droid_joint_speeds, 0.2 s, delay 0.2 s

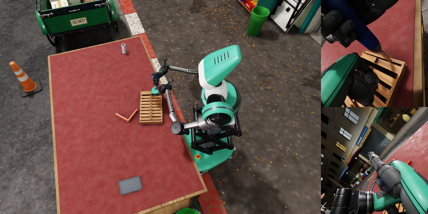R joints 7 32 8 107 124 -62 13, 456 -175 222, -22 97 10, 97 21 9, 0, tips 67 95 80, 21 43 80, 5 37 75, -12 34 69, -28 42 73. L joints 61 3 -69 93 25 -79 43, 469 -167 62, -1 0 -100, -84 54 1, 0, tips 21 -44 80, 17 -47 124, 6 -43 74, -9 -40 66, -23 -39 60. Torso joints 204. Base. Camera 374 983 1579, 3 -56 -83, -100 -3 -2

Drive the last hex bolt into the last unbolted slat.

[0.02, 0.03, 0.02, 0.05, 0.00, 0.03, 0.08, 1.00, 0.000, 0.000, 0.000, 0.000, 0.000, 0.000, 0.000, 0.000, 0.000, 0.000, 0.000, 0.000, 0.000, 0.000, 0.000, 0.00, 0.00, 0.00, 0.00, 0.00, 0.00, 0.00, 1.00, 0.000, 0.000, 0.000, 0.000, 0.000, 0.000, 0.000, 0.000, 0.000, 0.000, 0.000, 0.000, 0.000, 0.000, 0.000, 0.000, 0.000, 0.000, 0.00]
